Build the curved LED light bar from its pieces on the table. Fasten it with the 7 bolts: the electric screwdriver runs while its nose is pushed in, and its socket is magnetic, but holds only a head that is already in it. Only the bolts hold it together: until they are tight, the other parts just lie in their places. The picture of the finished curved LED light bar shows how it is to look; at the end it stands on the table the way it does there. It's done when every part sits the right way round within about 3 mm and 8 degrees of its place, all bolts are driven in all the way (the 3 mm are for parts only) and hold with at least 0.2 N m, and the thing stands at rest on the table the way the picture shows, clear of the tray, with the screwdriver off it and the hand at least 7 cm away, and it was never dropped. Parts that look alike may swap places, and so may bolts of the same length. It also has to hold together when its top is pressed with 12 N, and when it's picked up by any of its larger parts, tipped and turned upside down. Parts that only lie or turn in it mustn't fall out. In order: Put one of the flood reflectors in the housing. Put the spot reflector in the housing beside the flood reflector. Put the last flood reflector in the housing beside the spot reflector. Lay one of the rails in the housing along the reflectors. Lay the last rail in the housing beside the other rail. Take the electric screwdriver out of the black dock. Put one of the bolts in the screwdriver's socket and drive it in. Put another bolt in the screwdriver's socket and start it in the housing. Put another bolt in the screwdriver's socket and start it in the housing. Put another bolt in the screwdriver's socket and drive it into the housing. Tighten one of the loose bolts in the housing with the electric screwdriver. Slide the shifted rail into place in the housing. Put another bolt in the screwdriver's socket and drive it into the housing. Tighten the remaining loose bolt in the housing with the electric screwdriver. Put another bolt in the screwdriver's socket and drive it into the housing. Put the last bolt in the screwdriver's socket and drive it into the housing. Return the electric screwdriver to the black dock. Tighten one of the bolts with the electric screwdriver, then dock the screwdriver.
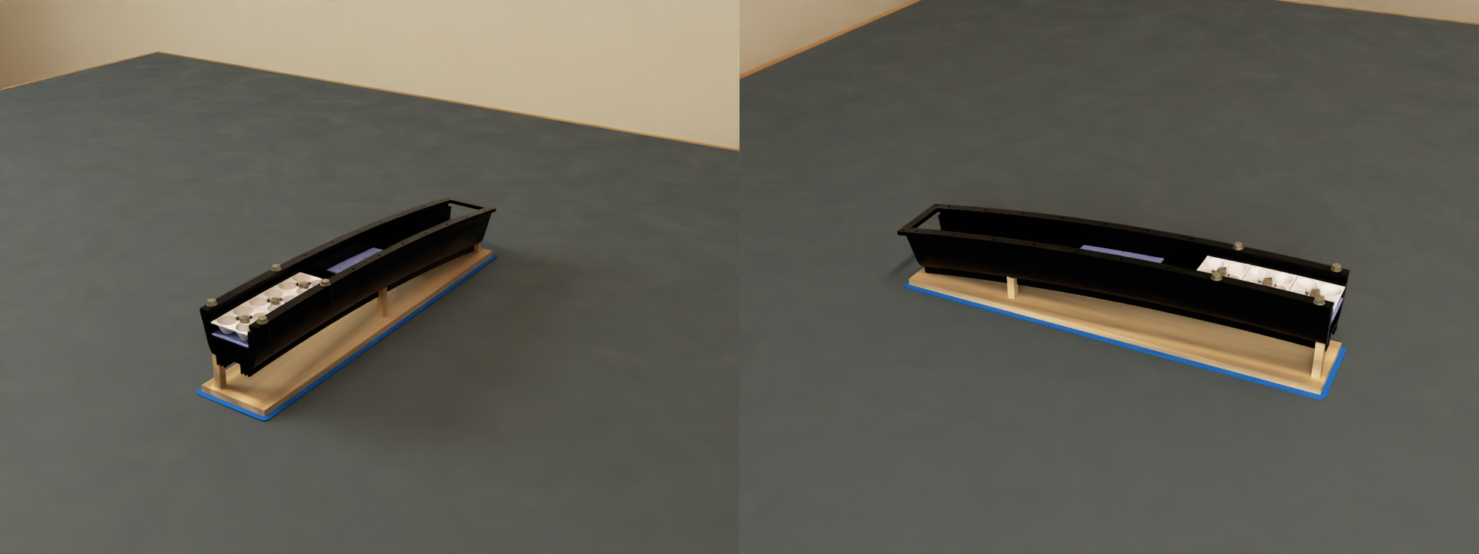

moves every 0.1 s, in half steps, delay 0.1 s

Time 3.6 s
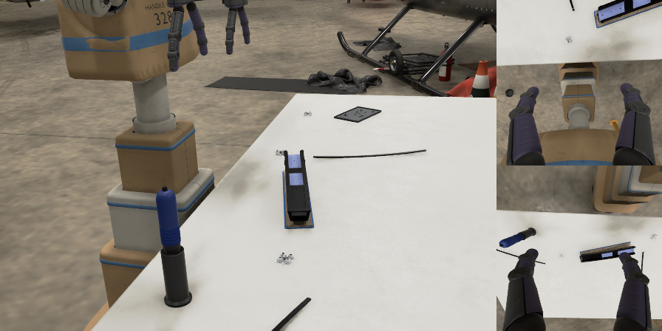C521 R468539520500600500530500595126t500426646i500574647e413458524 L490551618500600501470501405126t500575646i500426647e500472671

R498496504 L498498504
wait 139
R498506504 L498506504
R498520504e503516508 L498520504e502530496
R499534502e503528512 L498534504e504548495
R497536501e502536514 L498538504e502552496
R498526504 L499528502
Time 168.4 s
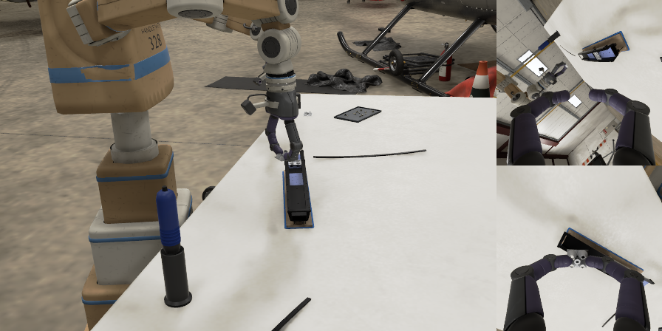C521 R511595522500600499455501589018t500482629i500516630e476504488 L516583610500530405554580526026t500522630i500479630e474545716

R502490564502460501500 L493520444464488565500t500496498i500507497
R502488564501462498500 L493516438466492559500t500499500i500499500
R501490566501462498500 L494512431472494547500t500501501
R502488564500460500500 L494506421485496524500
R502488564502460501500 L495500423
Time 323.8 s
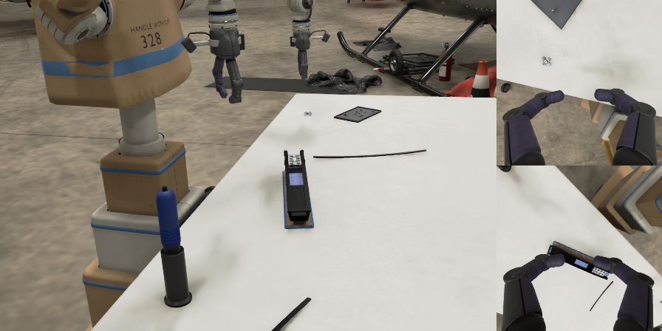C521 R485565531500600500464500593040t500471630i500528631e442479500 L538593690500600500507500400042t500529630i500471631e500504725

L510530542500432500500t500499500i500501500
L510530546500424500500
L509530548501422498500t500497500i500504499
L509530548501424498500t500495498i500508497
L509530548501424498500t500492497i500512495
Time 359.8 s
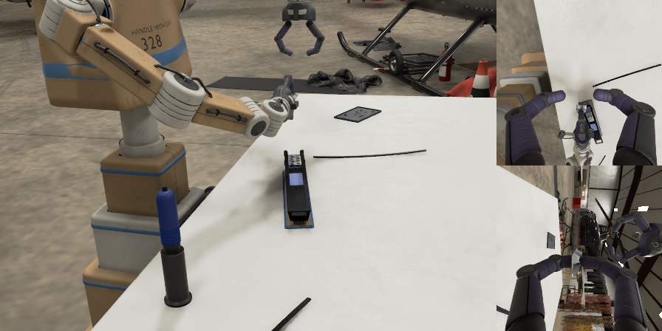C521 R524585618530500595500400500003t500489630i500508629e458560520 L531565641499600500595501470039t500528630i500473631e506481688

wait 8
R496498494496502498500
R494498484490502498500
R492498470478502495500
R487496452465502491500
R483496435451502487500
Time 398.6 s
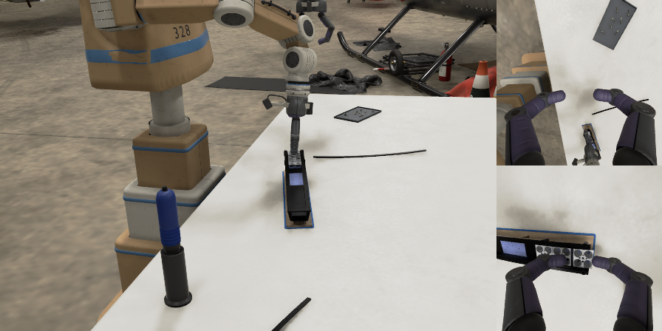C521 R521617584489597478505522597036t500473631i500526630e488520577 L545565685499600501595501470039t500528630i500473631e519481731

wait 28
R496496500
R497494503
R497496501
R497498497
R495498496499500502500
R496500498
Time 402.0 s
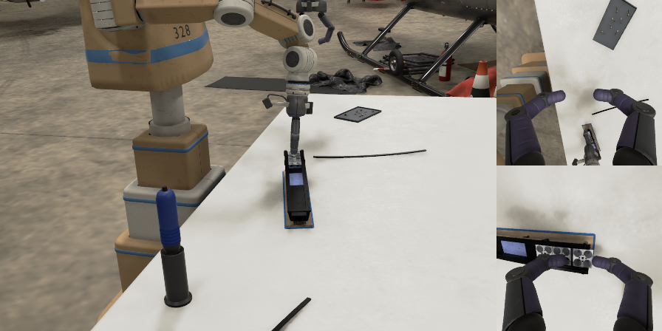C521 R521616584489597478505522597036t500473631i500526630e488520577 L545565685499600501595501470039t500528630i500473631e519481731

hold
R496502500
R496500498
R496498498
R499494497
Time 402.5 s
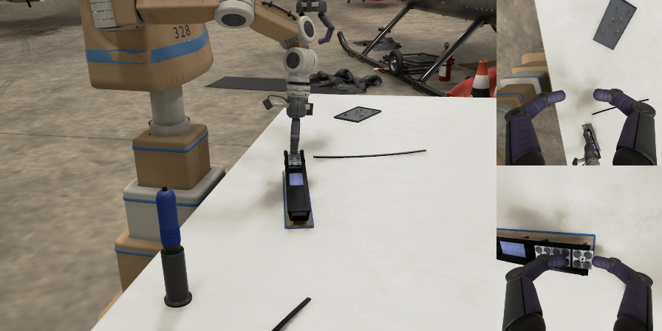C521 R521617584488597478505523597036t500473631i500526630e488521578 L545565685499600501595501470039t500528630i500473631e519481731

Ri500500501
hold
hold
Ri500499500
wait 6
Ri500499499
hold
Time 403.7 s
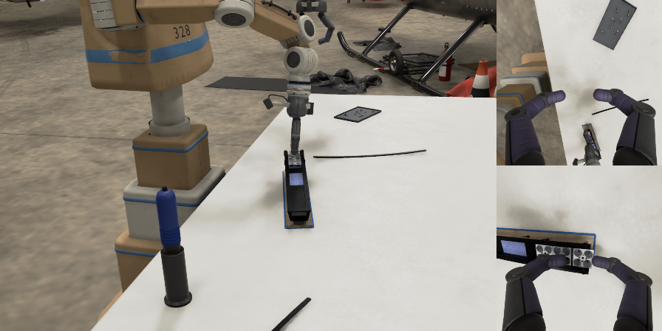C521 R521617584488597478505523597036t500473631i500526631e488520578 L545565685499600501595501470039t500528630i500473631e519481731

hold
hold
hold
Ri500500501
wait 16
R495498498501500498500
hold
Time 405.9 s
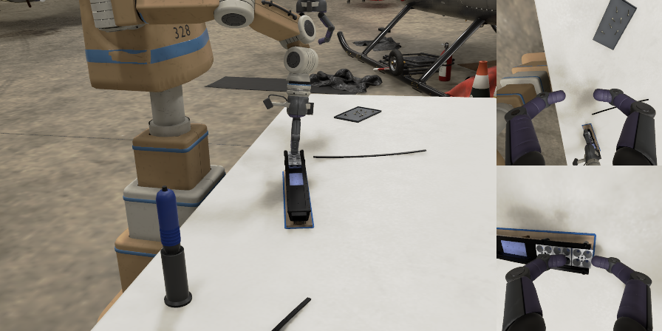C521 R521617584488597478505523597035t500473631i500525631e488520578 L545565685499600501595501470039t500528630i500473631e519481731

R497498497
R497498497
hold
R496496498
R497494501
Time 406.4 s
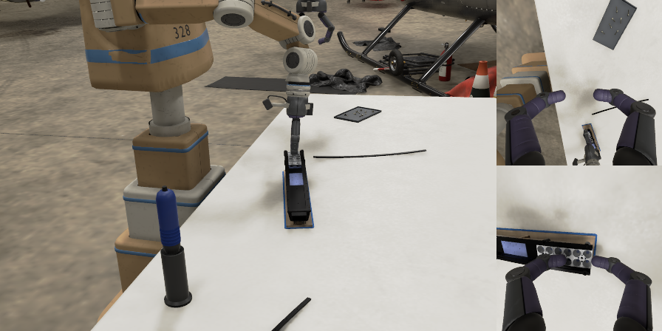C521 R521617584488597478505522597035t500473631i500525631e488520577 L545565685499600501595501470039t500528630i500473631e519481731

R497490503
R496484500
R496474498
R497462497
R496452498
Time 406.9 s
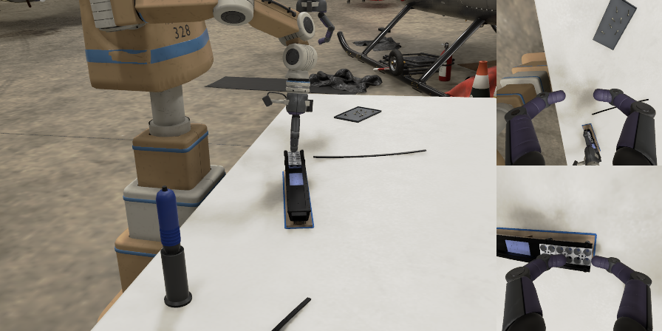C521 R521614584489597478505522597035t500473631i500525631e488518576 L545565685499600501595501470039t500528630i500473631e519481731

R496448498e497460503
R496452498
R496468498e499472508
hold
R498496499
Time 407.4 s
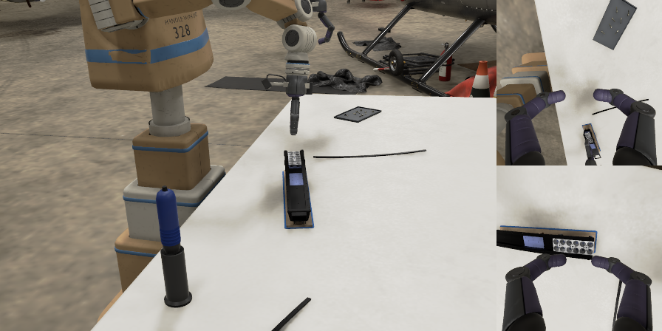C521 R521603584489597478505522597035t500473631i500525631e487509575 L545565685499600501595501470039t500528630i500473631e519481731

hold
hold
hold
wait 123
R496496500 L497498501
R496486500 L500504509500496500500
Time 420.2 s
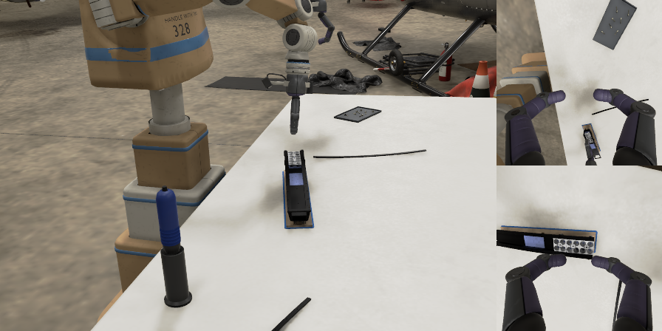C521 R521603584488597478505522597035t500473631i500525631e487509576 L545565685499600501595501470039t500528630i500473631e519480731

R495474496501500498500 L504510520500492500500t500501500i500499500
R491452485506500496500 L512522541500484500500
R487436475511500496500e474450451 L519534559501476498500i500499500
R487422466514500493500 L523542574501470498500
R483420464514500493500 L524542579500470500500i500499500
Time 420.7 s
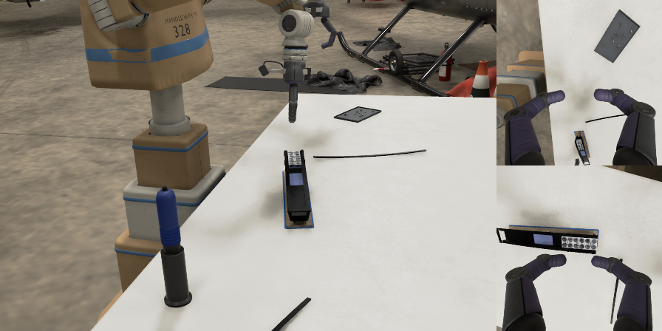C521 R520593580491598483506517598035t500473631i500525631e484501569 L549572695499600501599501483041t500529630i500472631e520484737

R483416464514502493500e454446442 L525540581498470499500
R482416463516500494500e450440455 L525542580501470498500t500501500i500499500
R483416464516500494500 L527546580501468498500
R485426465513500495500 L527544576501468498500i500499500
R489446475508500497500 L524540572501470498500
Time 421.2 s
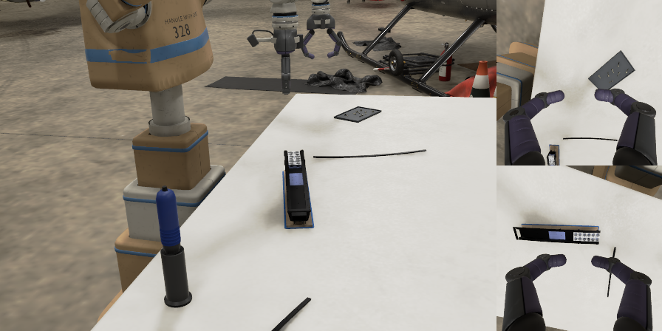C521 R517571572499600496507504600035t500473631i500525631e470486554 L556584716499600499599501512043t500530630i500471631e520493751

R493466486505500498500 L520536566501474498500
R494482493 L515530553501480498500
L509518533501488498500
L502506514501494498500
hold
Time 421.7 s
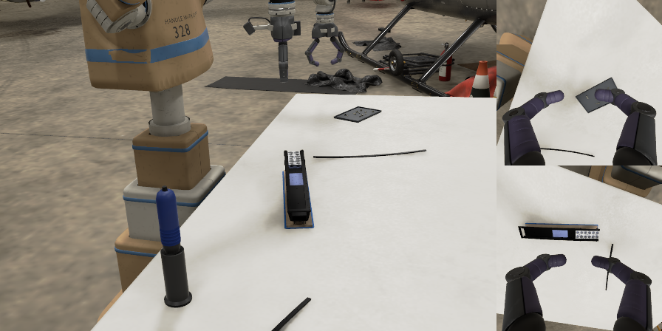C521 R516565569500600500507500600035t500473631i500525631e465483550 L561592730499600499596501529043t500530630i500470631e519500758

hold
hold
hold
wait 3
B500499497
B501494486
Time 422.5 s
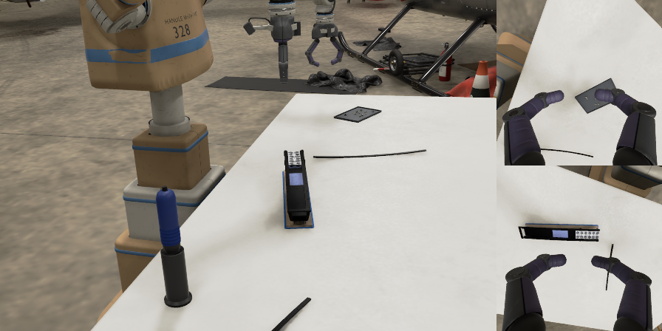C521 R516565569500600500507500600035t500473631i500525631e465483550 L561592730500600500596500530043t500530630i500470631e519501758

B502486470
B503478453
B503473441
B503469434
B503470435
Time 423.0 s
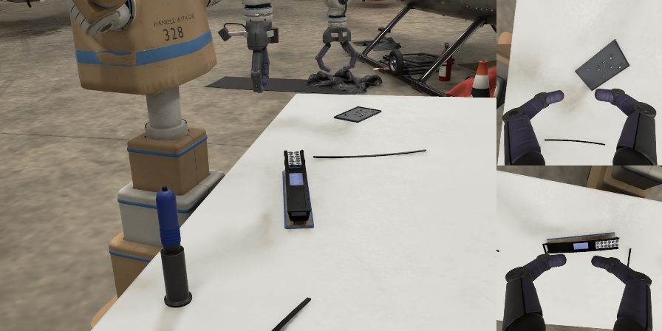C521 R497565544500600500524500597035t500473631i500525631e443483535 L569592695500600500599500513043t500530630i500470631e532500730

B503472439
B503477451
B502485468
B501493484
R501496507500500500500 B502494486
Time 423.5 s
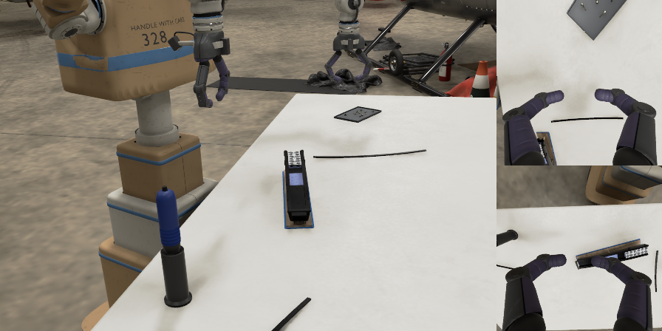C521 R477565526500600500538500593035t500473631i500525631e424483525 L570592664500600500600500498043t500530630i500470631e539501706

B506488473
B509481456
B511475443
B512472435
B513472434
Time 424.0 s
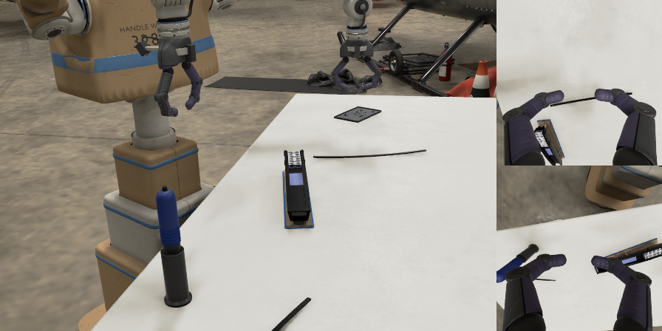C521 R459566510500600500550500586035t500473631i500525631e408483518 L571592635499600500599500484043t500530630i500470631e545500683

B512474439
R499496506 B509479450
B506486466
B503493483
hold
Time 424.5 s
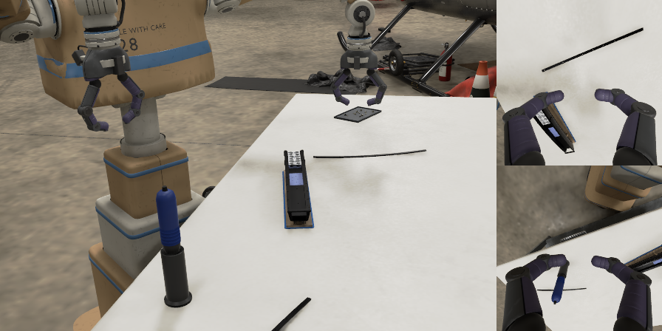C521 R433565495500600500565500576035t500473631i500525631e382483511 L565592598500600500594500467043t500530630i500470631e548500648

hold
hold
hold
hold
hold
